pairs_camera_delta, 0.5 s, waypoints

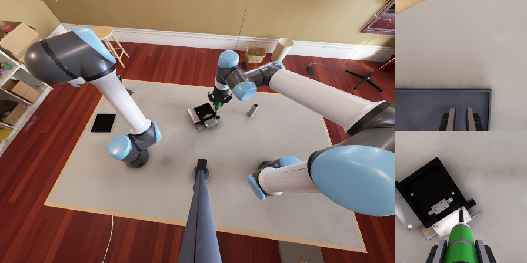R 119 -165 762, 0 39 92, 99 11 -5, 31. L -610 -345 1027, 1 42 91, 50 -78 36, 10. Camera 842, 0 -42 -91

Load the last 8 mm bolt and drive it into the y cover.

R: position x=+0 y=+2 z=+5 rotation rx=+0.2 ry=+0.1 rz=+0.0 grip=-31
